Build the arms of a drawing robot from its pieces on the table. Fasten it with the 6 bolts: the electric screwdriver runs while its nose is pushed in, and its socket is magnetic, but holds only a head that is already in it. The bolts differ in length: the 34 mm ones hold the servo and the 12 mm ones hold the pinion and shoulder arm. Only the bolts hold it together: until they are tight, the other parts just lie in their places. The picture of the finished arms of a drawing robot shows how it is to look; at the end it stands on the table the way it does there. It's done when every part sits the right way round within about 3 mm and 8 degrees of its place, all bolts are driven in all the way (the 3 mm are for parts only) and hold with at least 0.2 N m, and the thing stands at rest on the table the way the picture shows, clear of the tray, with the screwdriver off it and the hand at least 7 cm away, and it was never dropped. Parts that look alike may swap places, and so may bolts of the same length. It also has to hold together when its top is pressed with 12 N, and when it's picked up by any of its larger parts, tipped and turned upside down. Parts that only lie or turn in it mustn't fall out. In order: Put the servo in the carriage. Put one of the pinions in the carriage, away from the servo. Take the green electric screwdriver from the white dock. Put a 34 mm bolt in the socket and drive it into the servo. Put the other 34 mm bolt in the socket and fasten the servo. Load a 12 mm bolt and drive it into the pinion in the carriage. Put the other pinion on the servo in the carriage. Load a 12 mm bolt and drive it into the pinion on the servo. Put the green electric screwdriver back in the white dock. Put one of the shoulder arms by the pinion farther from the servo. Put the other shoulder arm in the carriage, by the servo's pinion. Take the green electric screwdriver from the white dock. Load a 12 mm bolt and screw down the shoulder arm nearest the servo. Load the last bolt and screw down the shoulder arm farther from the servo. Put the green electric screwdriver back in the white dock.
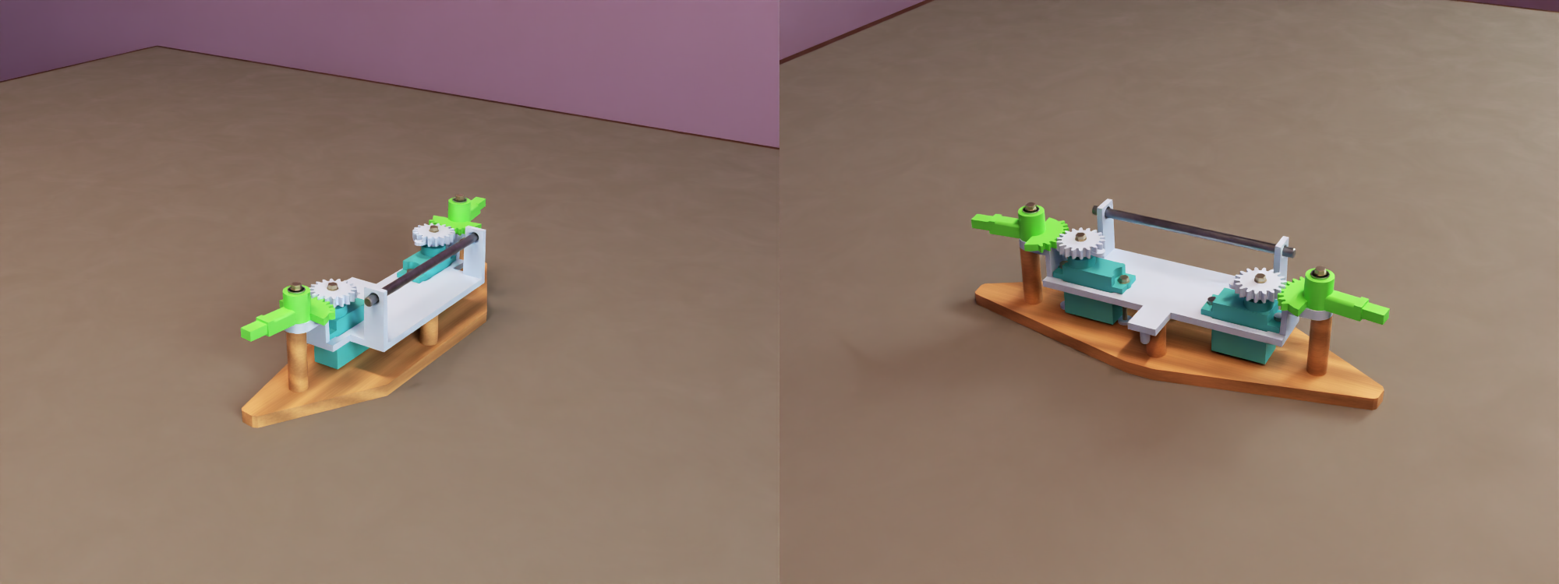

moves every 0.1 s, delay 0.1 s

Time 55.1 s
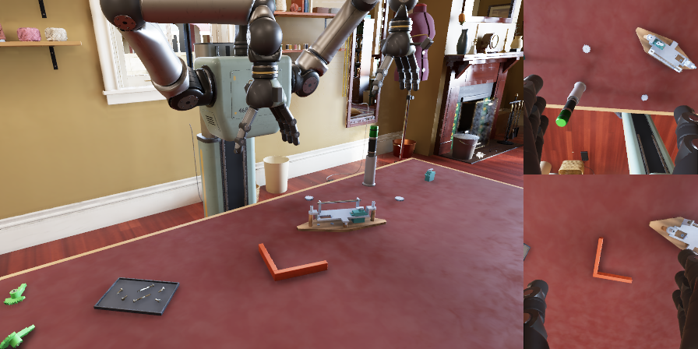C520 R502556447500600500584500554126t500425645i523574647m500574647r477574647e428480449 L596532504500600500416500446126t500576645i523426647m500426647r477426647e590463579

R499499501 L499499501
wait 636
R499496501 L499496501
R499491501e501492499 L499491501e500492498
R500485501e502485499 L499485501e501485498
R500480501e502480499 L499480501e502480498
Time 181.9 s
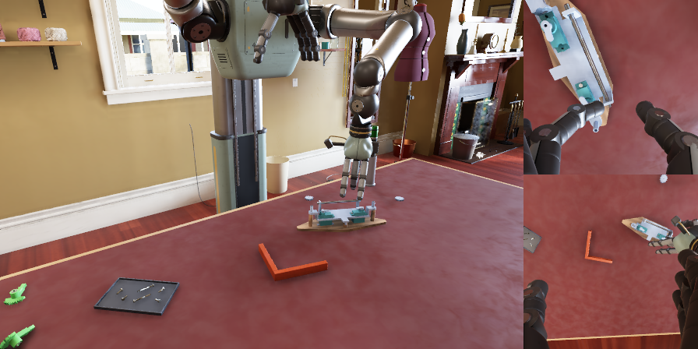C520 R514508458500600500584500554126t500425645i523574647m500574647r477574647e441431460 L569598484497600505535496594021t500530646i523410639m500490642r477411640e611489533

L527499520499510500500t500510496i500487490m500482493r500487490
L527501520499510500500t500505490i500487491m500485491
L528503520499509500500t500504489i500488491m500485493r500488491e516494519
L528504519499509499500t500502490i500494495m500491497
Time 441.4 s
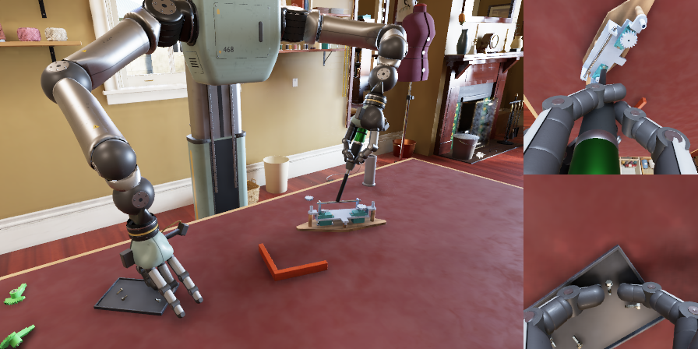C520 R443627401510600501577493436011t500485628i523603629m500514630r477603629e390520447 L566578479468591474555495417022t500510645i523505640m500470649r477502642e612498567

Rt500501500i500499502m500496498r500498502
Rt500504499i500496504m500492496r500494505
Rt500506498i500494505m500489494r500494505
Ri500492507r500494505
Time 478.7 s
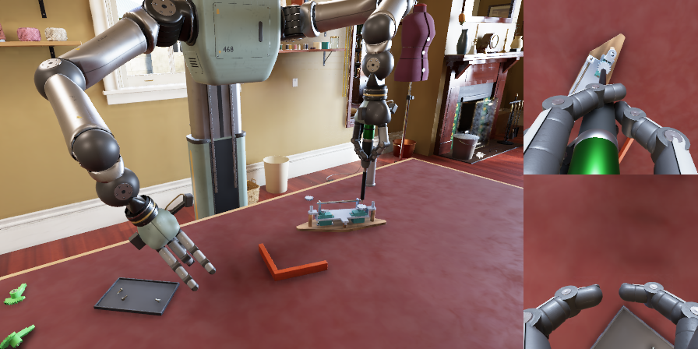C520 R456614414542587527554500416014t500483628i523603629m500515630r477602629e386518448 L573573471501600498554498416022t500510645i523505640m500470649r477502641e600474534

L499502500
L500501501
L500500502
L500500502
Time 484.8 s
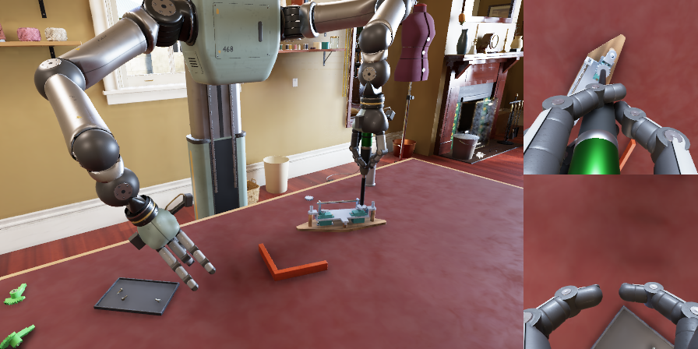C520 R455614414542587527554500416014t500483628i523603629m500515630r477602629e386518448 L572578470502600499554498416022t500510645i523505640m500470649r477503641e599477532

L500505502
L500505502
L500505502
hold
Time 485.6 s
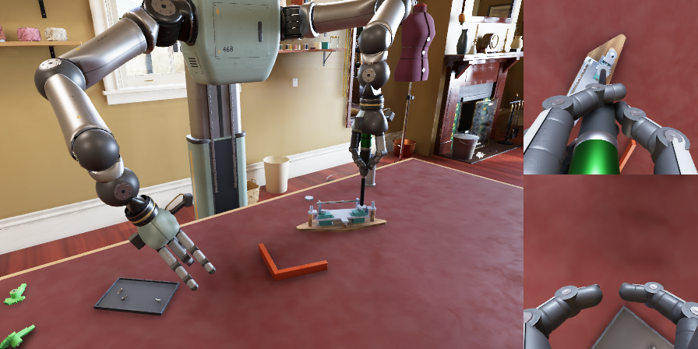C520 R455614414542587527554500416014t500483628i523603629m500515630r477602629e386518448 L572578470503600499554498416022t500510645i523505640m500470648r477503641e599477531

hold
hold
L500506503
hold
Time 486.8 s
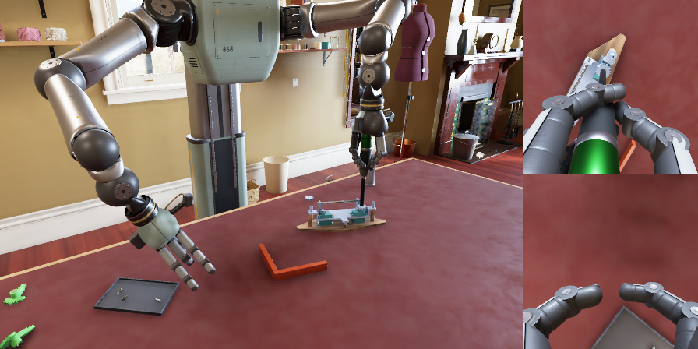C520 R455614414542587527554500416014t500483628i523603629m500515630r477602629e386518448 L572579470502600499554498416022t500510645i523505640m500470648r477503641e599477531

hold
hold
L500506502r500499500
hold
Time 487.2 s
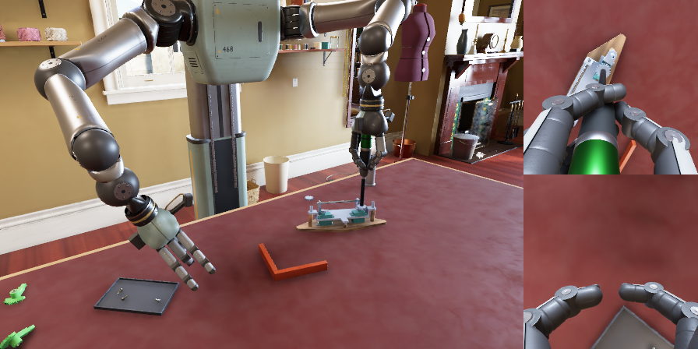C520 R455614414542587527554500416014t500483628i523603629m500515630r477602629e386518448 L572579470502600499554498416022t500510645i523505640m500470648r477503641e599477531

hold
hold
L500506503
hold
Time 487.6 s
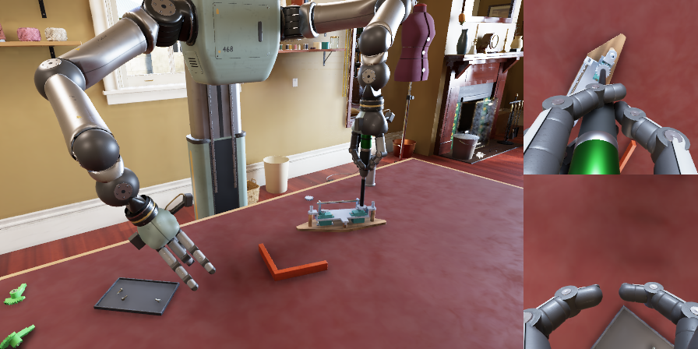C520 R455614414542587527554500416014t500483628i523603629m500515630r477602629e386518448 L571579470502600499554498416022t500510645i523505640m500470648r477503641e599477531

hold
hold
L501506502
hold
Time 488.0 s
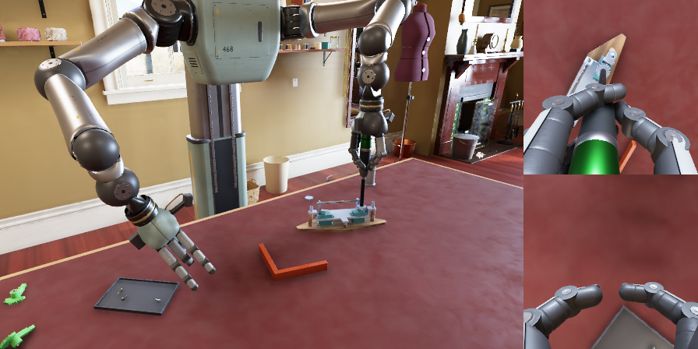C520 R455614414542587527554500416014t500483628i523603629m500515630r477602629e386518448 L572579470503600499554498416022t500510645i523505640m500470648r477503641e599477531

L500506503
L500506503
hold
hold
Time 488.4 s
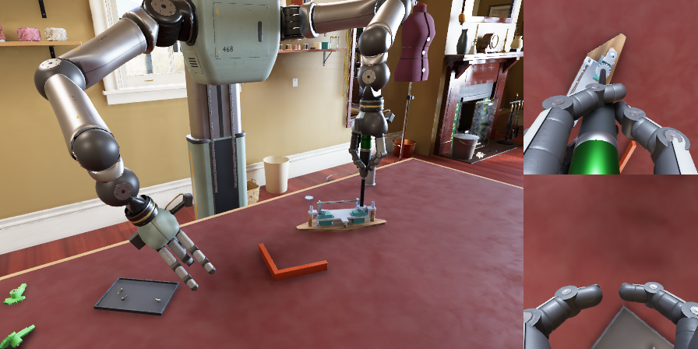C520 R455614414542587527554500416014t500483628i523603629m500515630r477602629e386518448 L572579470502600499554498416022t500510645i523505640m500470648r477503641e599478531

hold
hold
L500506503
Lr500501500
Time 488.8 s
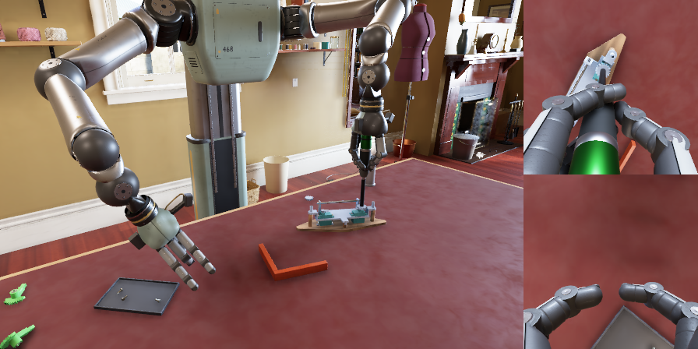C520 R455614414542587527554500416014t500483628i523603629m500515630r477602629e386518448 L571579470502600499554498416022t500510645i523505640m500470648r477502641e599478531

hold
hold
hold
hold
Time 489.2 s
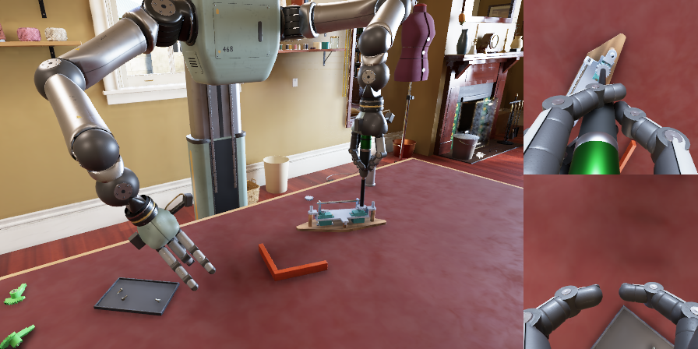C520 R455614414542587527554500416014t500483628i523603629m500515630r477602629e386518448 L571579470502600499554497416022t500510645i523505640m500470648r477502642e599478531

hold
hold
hold
hold
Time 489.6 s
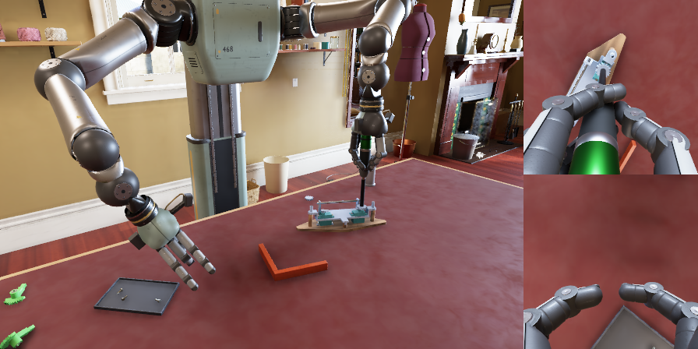C520 R455614414542587527554500416014t500483628i523603629m500515630r477602629e386518448 L571579470502600499554497416022t500510645i523505640m500470648r477502642e599478531

L501507503
hold
L501506503
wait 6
Lr500501499e505569512
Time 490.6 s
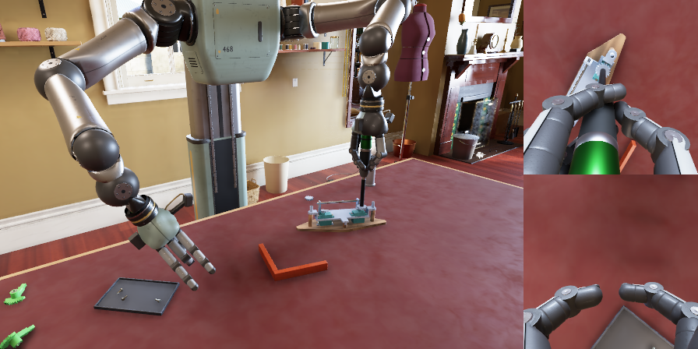C520 R455614414542587527554500416014t500483628i523603629m500515630r477602629e386518448 L572579470502600499554498416022t500510645i523505640m500470648r477502642e599478531

Re502501499
Lt500472482m500535491r500503498e502541509
hold
Lm500536490r500502499
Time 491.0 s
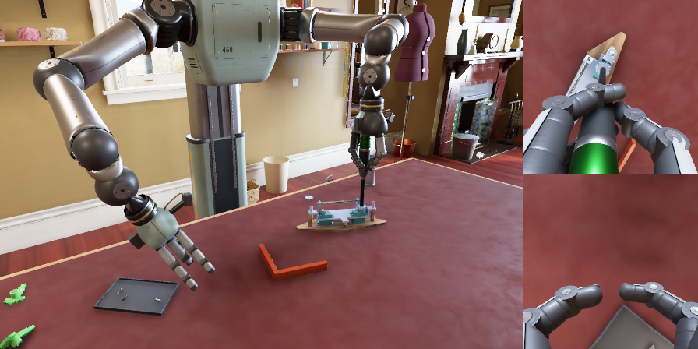C520 R456614414542587527554500416014t500483628i523603629m500515630r477602629e386518448 L572580470501600498554498416022t500509644i523505640m500469649r477502641e601494535

L500505504
L500501503
L501497503e500494498
Re502501499 L504497505499500502500
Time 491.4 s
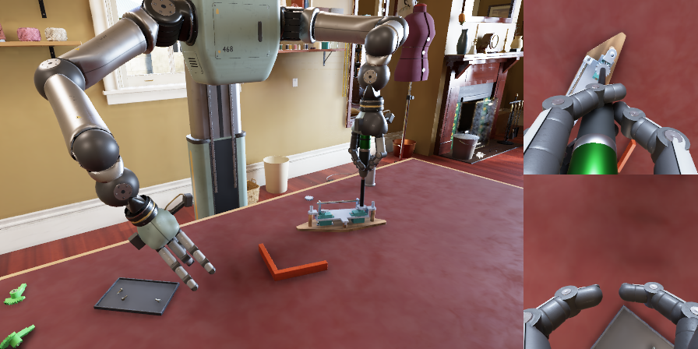C520 R455614414542587527554500416014t500483628i523603629m500515630r477602629e386519448 L571579470502600498554497416022t500509644i523505640m500469649r477502641e601493535

L507499508497500504500
L512501511495500508500e514495527
L516501513493500512500t500473483m500537489e517494538
L519503515491500514500
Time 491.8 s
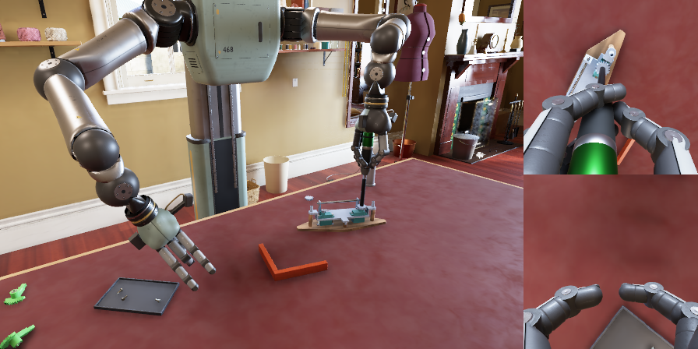C520 R456614414542587527554500416014t500483628i523603629m500515630r477602629e386518448 L575578472493599492554497416022t500509644i523505640m500469649r477502641e607491546

L519504516490500515500
L517504514491500513500
L513504511493500510500
L509501507495500507500
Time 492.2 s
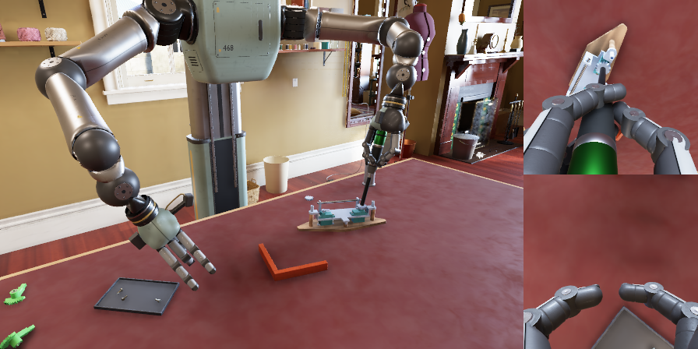C520 R456614414542587527554500416014t500483628i523603629m500515630r477602629e386518448 L582580477473594479555497416022t500509644i523505640m500469649r477502641e612494564

L505498505497500504500
L504491504
L505483505
L507478506
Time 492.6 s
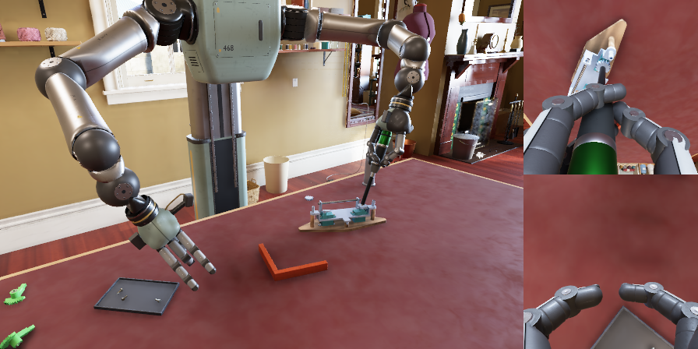C520 R456614414542587527554500416014t500483628i523603629m500515630r477602629e386518448 L584578479468592476555497417022t500509644i523505640m500469649r477502641e613493569

L507479506
L505485504
Lr500501500
hold
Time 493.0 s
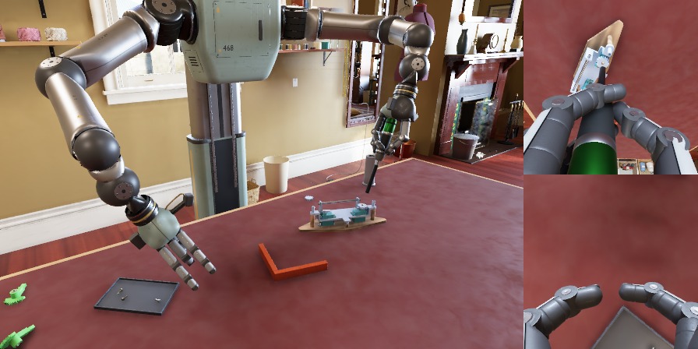C520 R456614414542587527554500416014t500483628i523603629m500515630r477602629e386518448 L587571480468592476555497417022t500509644i523505640m500469649r477502641e613491571

hold
Lr500502499
Lt500474483
Lm500537488
hold
hold
hold
hold
hold
hold
hold
hold
hold
hold
hold
hold
hold
hold
hold
Lt500474484
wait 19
Lt500475484
hold
hold
Lm500538487
Lr500501499
hold
hold
hold
hold
Lt500475485
Lr500501500
hold
hold
hold
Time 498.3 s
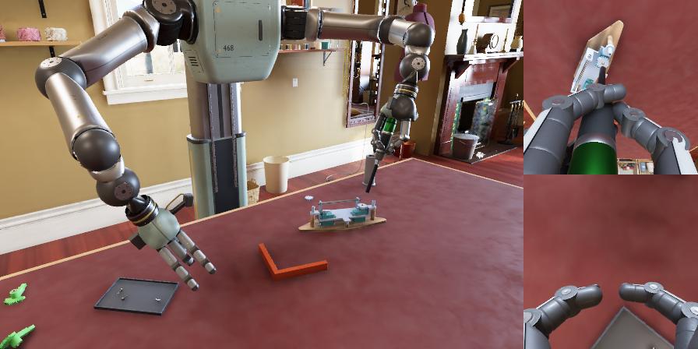C520 R456614414542587527554500416014t500483628i523603629m500515630r477602629e386518448 L587571480468592476555497417022t500509645i523505640m500469649r477502641e613491570

hold
hold
hold
hold
hold
hold
hold
hold
hold
hold
hold
hold
hold
hold
hold
hold
hold
hold
hold
hold
hold
hold
hold
hold
hold
hold
Lt500476486
hold
hold
hold
hold
hold
hold
hold
hold
hold
hold
hold
hold
hold
hold
Lm500538486
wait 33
Lr500501500
Lr500501500
Lt500476487
hold
hold
Lt500476486r500500499
hold
hold
hold
hold
Lr500500501
hold
hold
Lr500501499
hold
hold
hold
hold
Lr500499500
Lm500538485
hold
hold
hold
hold
hold
hold
hold
hold
Lr500500501
hold
hold
hold
hold
Lr500500499
hold
hold
hold
Lr500500501
hold
hold
hold
Lr500500499
hold
hold
hold
Lr500500501
hold
hold
hold
Lr500500499
hold
hold
hold
Lr500500501
Lt500476487
hold
hold
Lr500500499
hold
hold
hold
hold
Lr500500501
hold
hold
hold
Lr500500499
hold
hold
hold
hold
Lr500500501
hold
hold
hold
Lr500500499
hold
hold
hold
Lr500500501
hold
R502497504
R505493508499499500500t500499500m500501500
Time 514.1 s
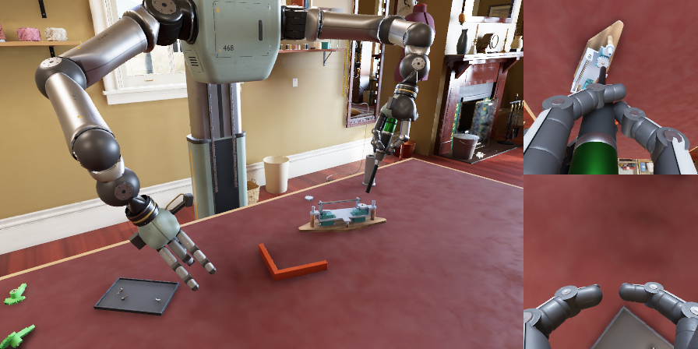C520 R456613414542587527554500416014t500483628i523603629m500515630r477602629e386518448 L587571480468592476555497417022t500510645i523505640m500469649r477501643e613491570

R510488514498498501500 Lr500500499
R515484521497497502500
R521480528496497502500t500498500m500502500
R524478532496496502500t500499500m500501500
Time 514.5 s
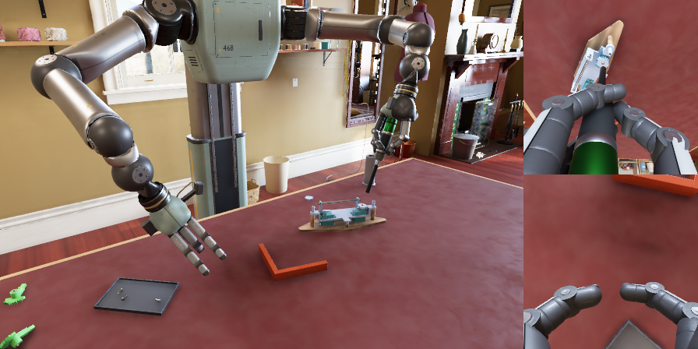C520 R462607422539589525557498418017t500482628i523603629m500516630r477602629e382516450 L587571480468592476555497417022t500510645i523505640m500469649r477502642e613491570

R525479534496495503500t500497500m500503500
R525481534496495503500t500499500m500501500
R526483536496495503500t500497500m500503500 Lr500500501
R527486537496495503500t500499501m500501500
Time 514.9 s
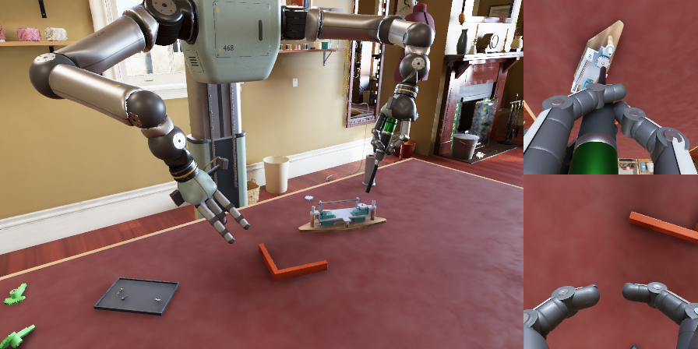C520 R474599437533592522563496423021t500480628i523603629m500519630r477602629e384516449 L587571480468592476555497417022t500510645i523505640m500469649r477501642e613491570

R528488537495495503500t500496501m500503500
R528489537495495503500t500499500m500501500e526507488
R529491538496495503500t500496500m500503500e532499482 Lr500500499e500497496
R528492538496495503500t500499500m500500501e537493480
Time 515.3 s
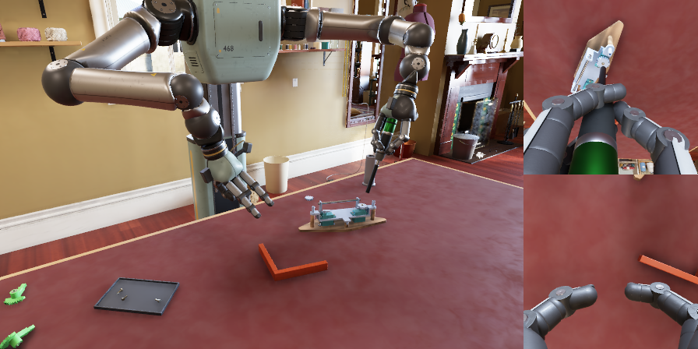C520 R488595454526595517570493429026t500477629i523603629m500521631r477602629e394519444 L587571480468592476555497417022t500510645i523505640m500469649r477501642e614490570

R528494538496494503500t500496500m500503500e544491480
R528498538496494503500t500500501m500500499e551490481
R528500538496495504500t500497500m500503499e557489483 Lt500477487
R528502538496495504500t500500501m500501500e561491489 Lr500500501
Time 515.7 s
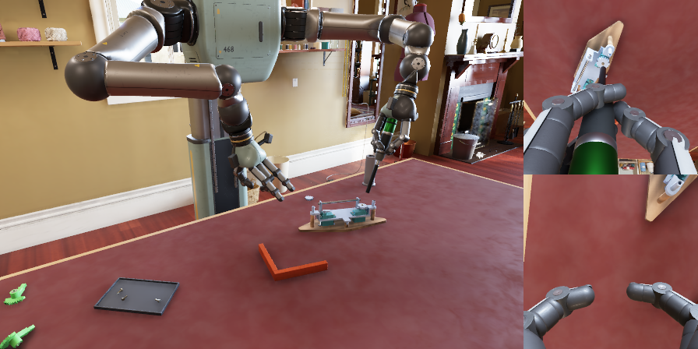C520 R499594468521597513575493434029t500476629i523603629m500522630r477602629e415514436 L587571480468592476555497417022t500510645i523505640m500469649r477502642e614490570

R528503539496494503500t500497500m500504501e566489493
R528504539497494503500t500499500m500500501e568489499
R527505538497495504500t500496500m500503500e567490506
R527506537496495504500t500499500m500500499e567489512 Lr500500499
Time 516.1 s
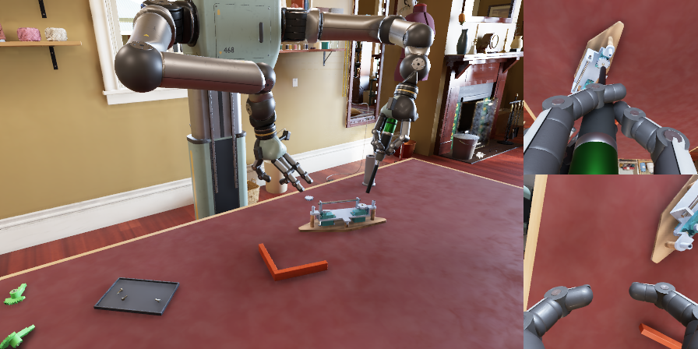C520 R511596484514599510580494441033t500474629i523603629m500525631r477602629e444510435 L587571480468592476555497417022t500510645i523505640m500469649r477501643e614490571

R526509537496494504500t500497500m500503500
R526511537497494503500t500497500m500503500e557505525
R526513536497495503500e555499528
R526515534497495503500e553496532 Lr500500501
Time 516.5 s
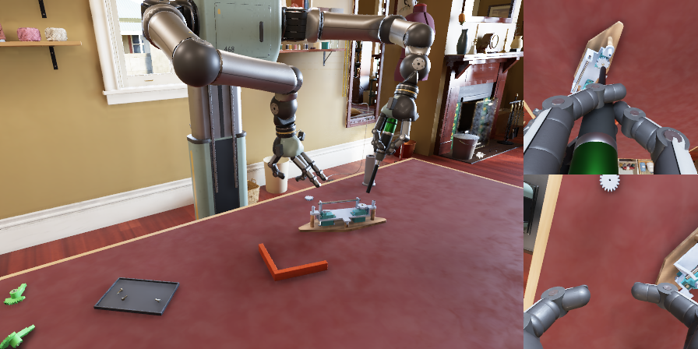C520 R524602499508600505585496448039t500471629i523603629m500528631r477602629e471509444 L587571481468592476555497417022t500510645i523505640m500469649r477502642e614490571

R525518533497495503500
R524521533497495503500
R521522530498496503500
R519522526498496503500 Lr500500499
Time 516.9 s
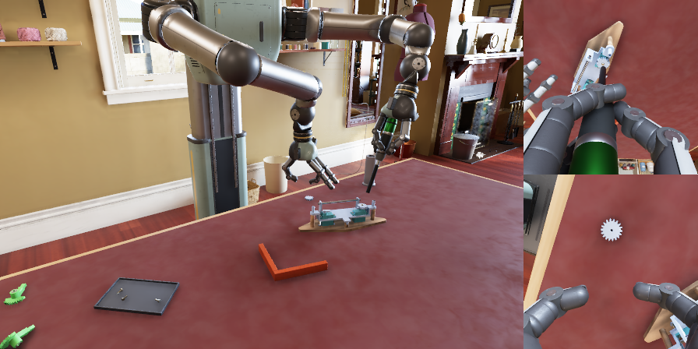C520 R535611513502600502589499454040t500470629i523603629m500528631r477602629e488513461 L587571481468592476555497417022t500510645i523505640m500469649r477501643e614490570

R514520520498497501500
R508517514499498500500
R503513507
R499508503
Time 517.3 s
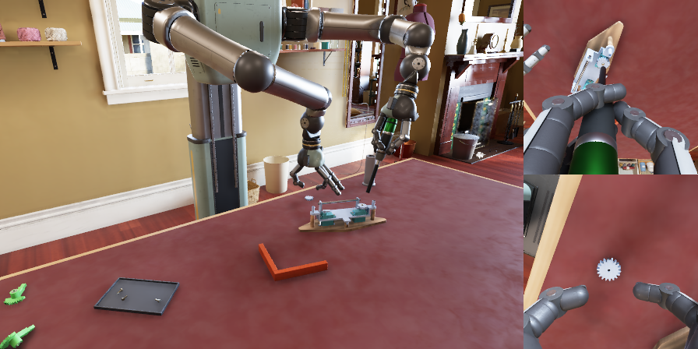C520 R540619519500600500590500457040t500470629i523603629m500528631r477602629e494518470 L587571481468592476555497417022t500510645i523505640m500469649r477502642e614490570

R498503500
R499500500500500500500 Lr500500501
hold
hold
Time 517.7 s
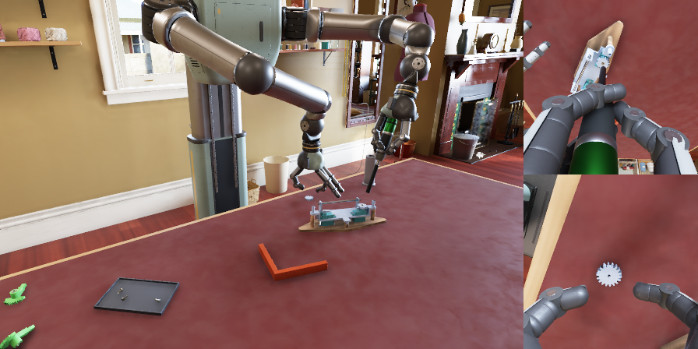C520 R540620519500600500590500457040t500470629i523603629m500528631r477602629e494518471 L587571480468592476555497417022t500510645i523505640m500469649r477501642e614490570

hold
Lr500500499
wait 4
Lr500500501
hold
hold
hold
Lr500500499
hold
hold
hold
Lr500500501
hold
hold
hold
Lr500500499
hold
R498500500
R498502500
R498506500
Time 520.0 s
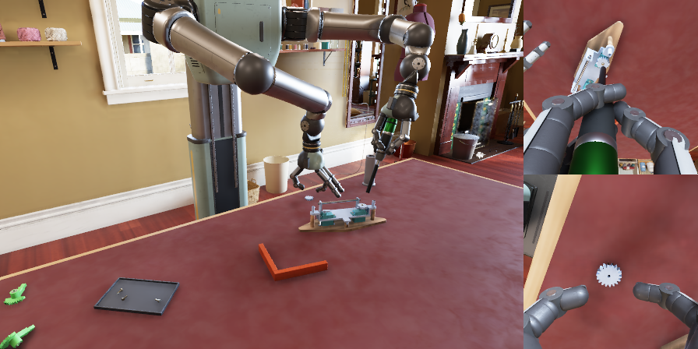C520 R539620519500600500590500457040t500470629i523603629m500528631r477602629e494518471 L587571480468592476555497417022t500510645i523505640m500469649r477501642e614490570

R499510501 Lr500500501
R499512501500501500500
R498512501e497511505
R498510501
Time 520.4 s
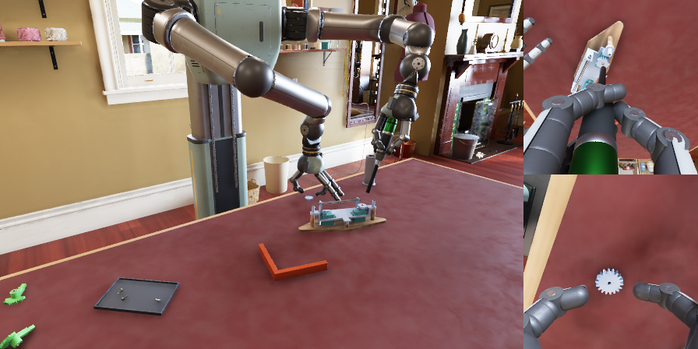C520 R539625520499600500590501457040t500470629i523603629m500528631r477602629e493522472 L587571481468592476555497417022t500510645i523505640m500469649r477501643e614490570

R498506500e496510503 Lr500500499
R499503500
hold
hold
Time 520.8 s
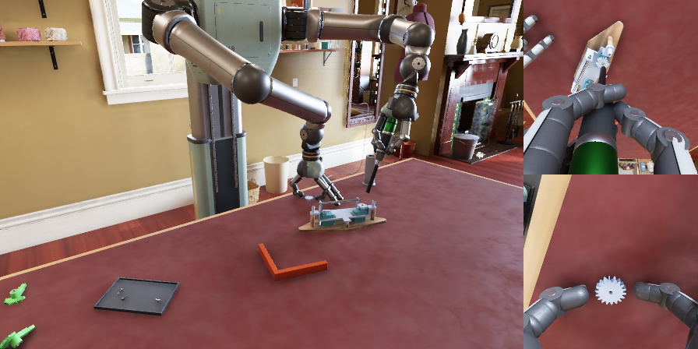C520 R539627520499600500590501457040t500470629i523603629m500528630r477602629e492525473 L587571480468592476555497417022t500510645i523505640m500469649r477501642e614490570

hold
Lr500500501
hold
R498500499
hold
R498501500 Lr500500499
hold
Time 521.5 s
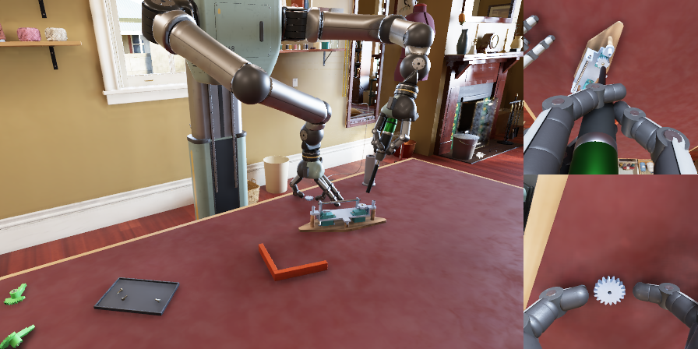C520 R539628519500600500590500457040t500470629i523603629m500528630r477602629e492525473 L587571481468592476555497417022t500510645i523505640m500469649r477501642e614490570

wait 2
Rm500500501
Rt500504500m500499501 Lr500500501
Rt500502500
Rt500505499i500498502m500495499r500499501
R498500500t500506498i500494505m500490497r500495504
Rt500508497m500487495r500494505 Lr500500499
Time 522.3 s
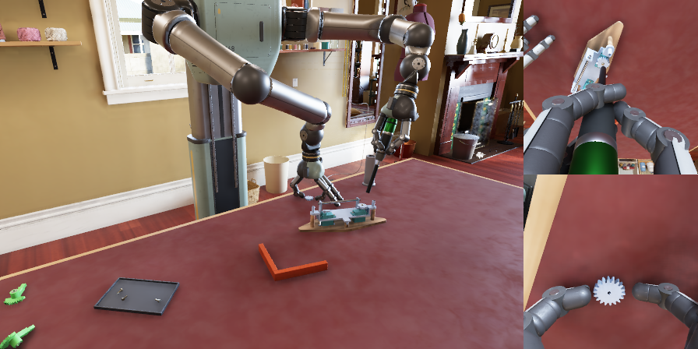C520 R539628519500600500590500457028t500476628i523601631m500521628r477601630e492525473 L587571480468592476555497417022t500510645i523505640m500469649r477501643e614490570

Rt500508497i500494505m500489496r500494505
Rt500506499i500494505m500493499r500494505
Rt500507498i500494505m500493498r500494505
Rt500508498i500494505m500491497r500494505
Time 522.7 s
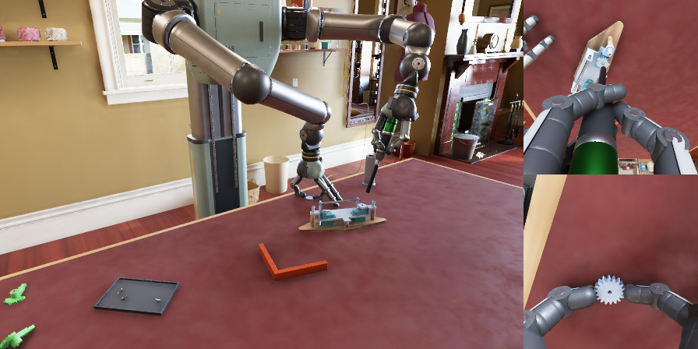C520 R539627519500600500590500457023t500478628i523598633m500519628r477598633e491525473 L587571481468592476555497417022t500510645i523505640m500469649r477501642e614490570

Rt500509497i500494505m500490496r500494505 Lr500500501
Rm500489496r500494505
Ri500492506
Ri500491506r500491506
Lr500500499
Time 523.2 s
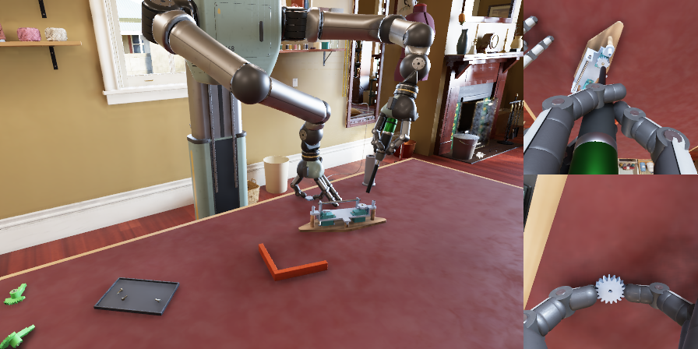C520 R539627519501600500590499457023t500478628i523597634m500519629r477597634e491525473 L587571481468592476555497417022t500510645i523505640m500469649r477501643e614490570

Ri500493505
R497499501r500493505
R497496501
R498491501i500493505 Lr500500501
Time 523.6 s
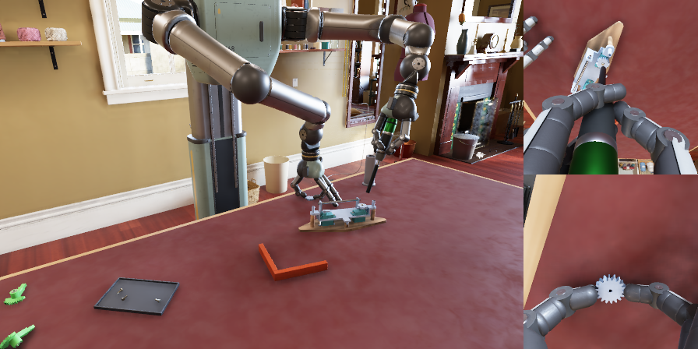C520 R539626519501600499590499457023t500479629i523593637m500520630r477593637e491524472 L587571480468592476555497417022t500510645i523505640m500469649r477501642e614490570

R498486501i500493504m500488494r500493504
R499487501r500495503
R498490501i500496502r500495503
Ri500494503r500495503 Lr500500499
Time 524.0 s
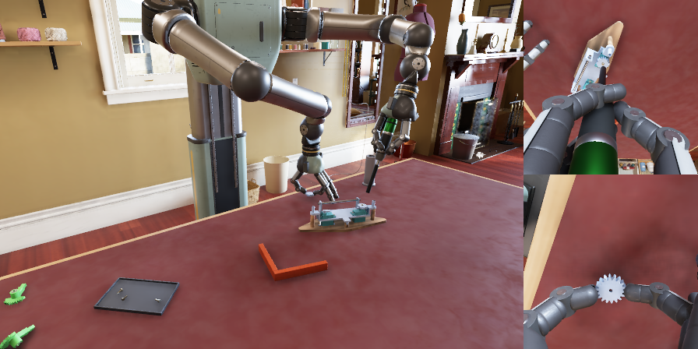C520 R539622519500600500590500457023t500479629i523586641m500520630r477586642e492522471 L587571480468592476555497417022t500510645i523505640m500469649r477501643e614490570

R499498500i500494503
hold
Ri500496502
hold
Lr500500501
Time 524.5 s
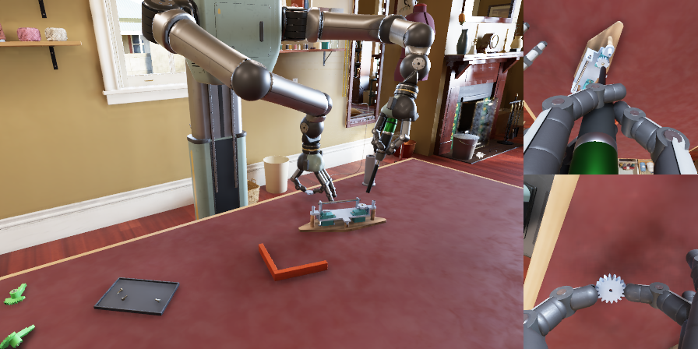C520 R539621519499600500590501457023t500479629i523577645m500520630r477582644e492522471 L587571480468592476555497417022t500510645i523505640m500469649r477501642e614490570

hold
Ri500499500
hold
Lr500500499
hold
hold
hold
Lr500500501
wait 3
Lt500477488r500501499
hold
hold
Lr500499500
Lt500477487
Lm500539485r500501500
R499498500t500507497 Lr500501500
R499495500
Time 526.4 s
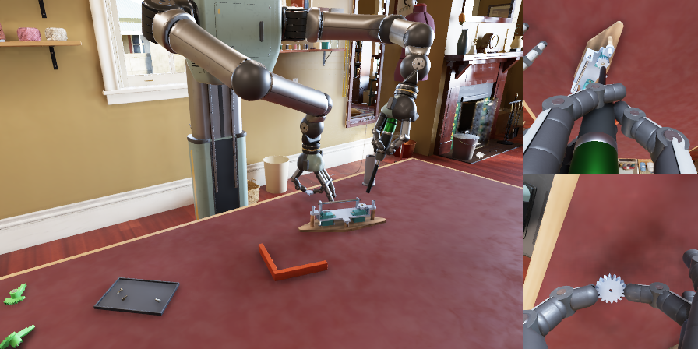C520 R539621519499600500590501457023t500479629i523578645m500520630r477582644e492522471 L587571480468592476555497417022t500510645i523505640m500470649r477502642e614490570

R499491499500499500500
R499488498500496500500t500509496m500487493
R499486497500492500500
R499484494500488500500
